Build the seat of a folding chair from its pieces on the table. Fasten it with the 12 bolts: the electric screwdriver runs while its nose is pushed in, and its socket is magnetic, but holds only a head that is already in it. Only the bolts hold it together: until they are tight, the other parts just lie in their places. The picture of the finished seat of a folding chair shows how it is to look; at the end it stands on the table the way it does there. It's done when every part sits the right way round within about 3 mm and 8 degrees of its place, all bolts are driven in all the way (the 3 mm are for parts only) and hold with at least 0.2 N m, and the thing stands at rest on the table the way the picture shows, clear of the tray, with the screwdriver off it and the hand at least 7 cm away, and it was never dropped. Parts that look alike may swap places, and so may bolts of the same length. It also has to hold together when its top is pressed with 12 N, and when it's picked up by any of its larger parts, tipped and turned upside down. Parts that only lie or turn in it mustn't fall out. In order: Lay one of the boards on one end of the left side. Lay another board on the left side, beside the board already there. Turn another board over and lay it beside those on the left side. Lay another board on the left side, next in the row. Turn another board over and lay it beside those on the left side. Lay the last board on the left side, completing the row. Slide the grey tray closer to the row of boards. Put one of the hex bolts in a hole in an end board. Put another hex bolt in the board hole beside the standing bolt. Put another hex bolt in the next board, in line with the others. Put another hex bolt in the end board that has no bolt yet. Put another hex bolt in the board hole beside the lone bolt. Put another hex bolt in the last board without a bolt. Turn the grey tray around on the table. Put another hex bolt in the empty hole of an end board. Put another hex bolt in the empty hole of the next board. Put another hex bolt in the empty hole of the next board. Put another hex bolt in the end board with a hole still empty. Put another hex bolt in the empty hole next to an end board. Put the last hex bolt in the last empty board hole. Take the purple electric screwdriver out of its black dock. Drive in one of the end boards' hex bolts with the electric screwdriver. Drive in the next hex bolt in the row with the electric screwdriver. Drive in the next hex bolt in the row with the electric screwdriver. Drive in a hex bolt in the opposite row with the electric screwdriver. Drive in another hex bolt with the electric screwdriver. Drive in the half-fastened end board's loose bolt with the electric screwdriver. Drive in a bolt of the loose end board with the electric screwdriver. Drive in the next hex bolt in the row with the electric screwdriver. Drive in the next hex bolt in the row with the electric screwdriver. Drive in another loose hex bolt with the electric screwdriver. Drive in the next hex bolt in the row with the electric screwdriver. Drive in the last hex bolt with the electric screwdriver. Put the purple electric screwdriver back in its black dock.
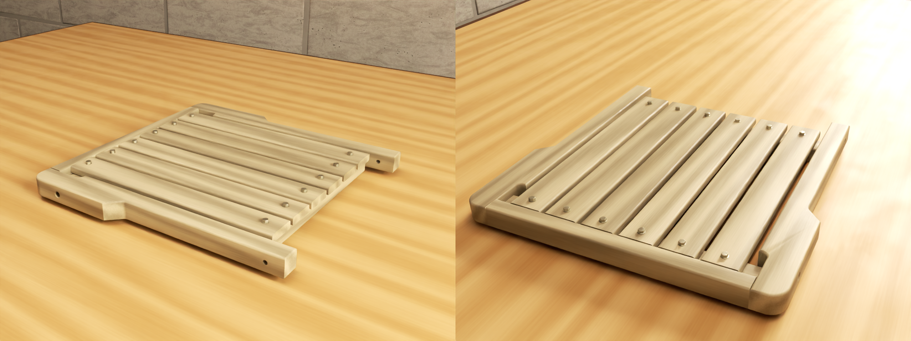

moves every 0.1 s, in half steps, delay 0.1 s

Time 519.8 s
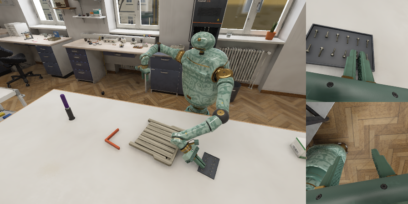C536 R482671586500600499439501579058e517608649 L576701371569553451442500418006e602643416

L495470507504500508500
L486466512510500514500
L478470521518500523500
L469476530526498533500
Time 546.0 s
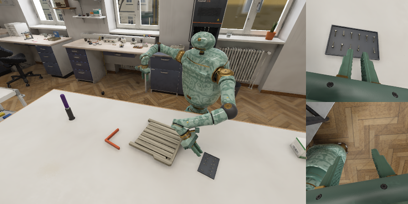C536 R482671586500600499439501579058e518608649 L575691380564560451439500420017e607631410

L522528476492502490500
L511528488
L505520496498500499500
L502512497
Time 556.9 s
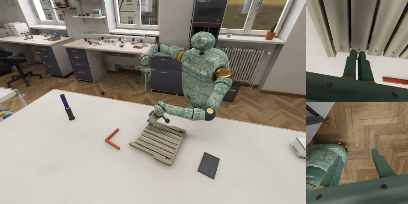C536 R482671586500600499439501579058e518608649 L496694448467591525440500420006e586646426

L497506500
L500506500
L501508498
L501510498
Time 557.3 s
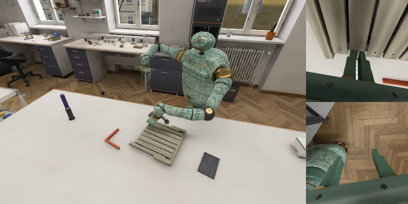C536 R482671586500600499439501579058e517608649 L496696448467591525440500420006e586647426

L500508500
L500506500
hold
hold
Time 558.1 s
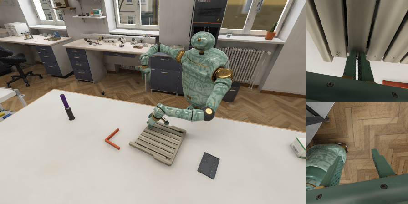C536 R482671586500600499439501579058e517608649 L495697448467591525440500420006e586648427

hold
hold
hold
hold
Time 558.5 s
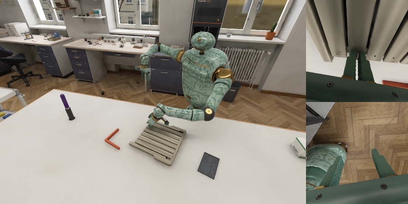C536 R482671586500600499439501579058e517608649 L496697448467591525440500420006e586648427

hold
hold
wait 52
L500498500500502500514
L500498500500502500509
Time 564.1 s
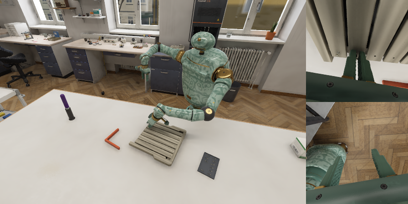C536 R482671586500600499439501579058e517608649 L496697448467591525440500420006e585648427

hold
hold
L502496501
L502490501
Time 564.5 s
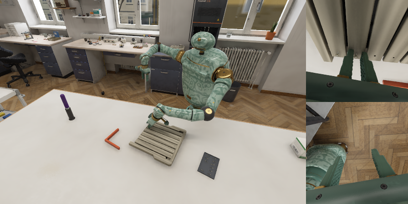C536 R482671586500600499439501579058e517608649 L495697448467591525439500421015e585648427

L503482500
L504476498
L511472491498498496505
L526470479492500490500
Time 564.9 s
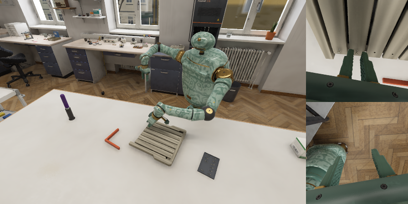C536 R482671586500600499439501579058e517608649 L496693447467591525439500421015e586645425

L546474466487500484500
L565482455482500477497
L580490444479500471500
L590494434475500466500
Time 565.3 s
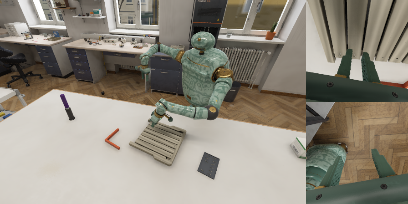C536 R482671586500600499439501579058e518608649 L507689439480597514439499420017e590639420

L595498427472500463500
L599500425473500462500
L599502425473500462500
L596502425473500462500
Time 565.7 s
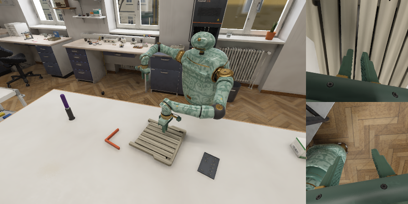C536 R482671586500600499439501579058e518608649 L530688422509599493440499420017e596632414

L595502427473500462500
L596502425472500463500
L599502425472500463500
L597502427472500463500
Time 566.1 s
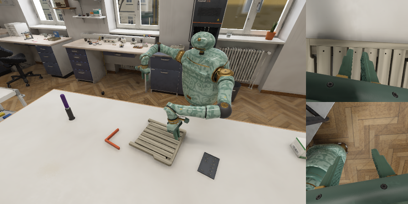C536 R482671586500600499439501579058e517608649 L547689408530592476439499420017e602628411

L597504427473500462500
L596504425472500463500
L591508429474500465500
L583510436475500466500
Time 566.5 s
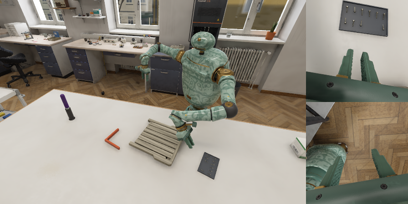C536 R482671586500600499439501579058e518608649 L569690391555572457439499421017e608627409

L570512444477500470500e507502497
L555518456482500477500
L539524469487500484500
L524528483
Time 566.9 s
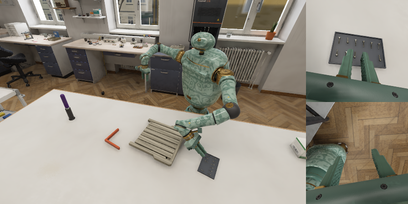C536 R482671586500600499439501579058e518608649 L581694381566555449439500421017e609629409

L510526492498500496500
L503520500
L500512503
hold
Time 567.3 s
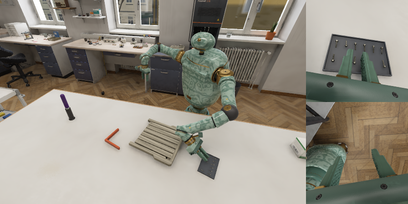C536 R482671586500600499439501579058e518608649 L583698380567553449439500420017e608632410

hold
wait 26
L500500500499500502495
hold
L501502498
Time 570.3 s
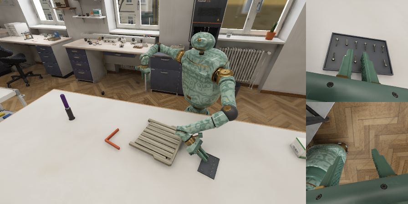C536 R482671586500600499439501579058e518608649 L583699380567554448439499421012e608632410

L501508498
L500512500500498500500
L499512502
L499510502
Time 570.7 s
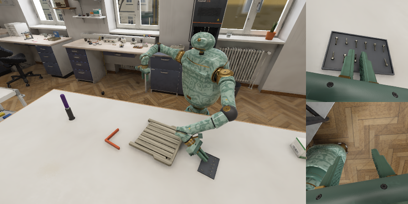C536 R482671586500600499439501579058e518608649 L583701380567553449440499420012e607634411

L499508502
L500506500
hold
L500500500500500500488
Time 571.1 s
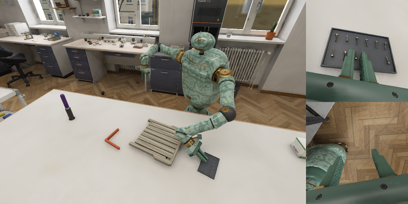C536 R482671586500600499439501579058e518608649 L582702380567553449440499420012e607635411

hold
hold
hold
hold
hold
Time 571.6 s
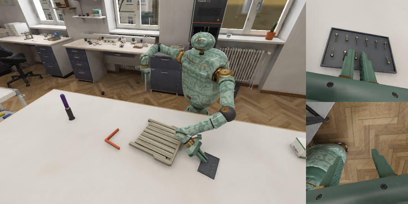C536 R482671586500600499439501579058e518608649 L582702380567553449440499420006e607635411

L503500500
L502496501
L502490501
L498480503
L494472505502500501500
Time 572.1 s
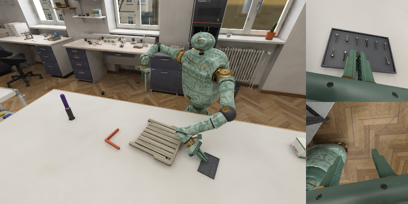C536 R482671586500600499439501579058e517608649 L582701380567553449440499420006e607633411

L481468513505500506500
L464468524511500512500
L446474536515498520500
L429480546521498526500
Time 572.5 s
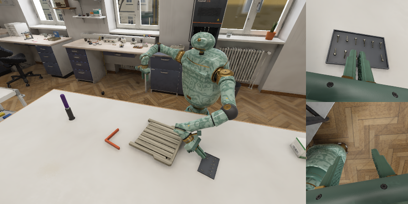C536 R482671586500600499439501579058e517608649 L577695384563561452440500420006e606628410

L418486555523500530500
L412490563525500534500
L409492568525500537500
L403492569528500537500
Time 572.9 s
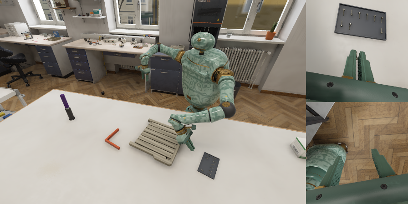C536 R482671586500600499439501579058e517608649 L559692396547581465440499420006e602627411

L403490566528500537500
L404490565528500537500
L403492562525500537500
L403492562525500537500
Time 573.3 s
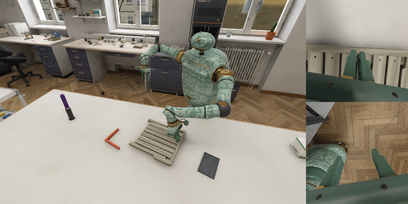C536 R482671586500600499439501579058e517608649 L538690410523596483441500420006e596628414

L402492561527500538500
L402488561527500538500
L402488561527500538500
L403488559525500537500
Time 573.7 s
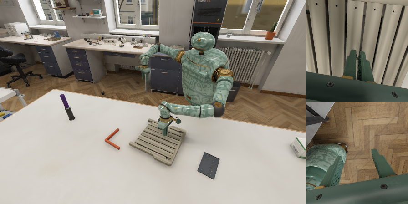C536 R482671586500600499439501579058e517608649 L517688424497600502441500419006e589632418

L408490558525500534500
L413492554523500533500
L430504544518500527500
L450518533512500521500
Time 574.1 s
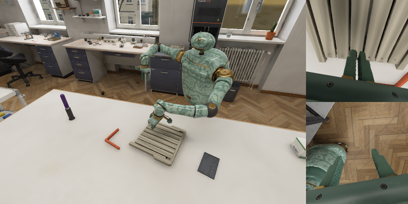C536 R482671586500600499439501579058e517608649 L497686436474594520440500420006e583637423

L471528521508500513500
L487532508504498508500
L496526502
L501518498500500500500
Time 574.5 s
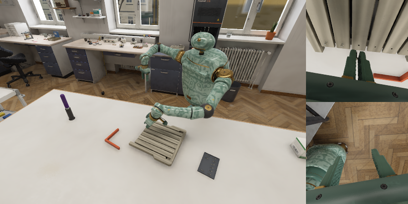C536 R482671586500600499439501579058e517608649 L492692440466591525441500419006e583642426

L501508498
hold
hold
hold
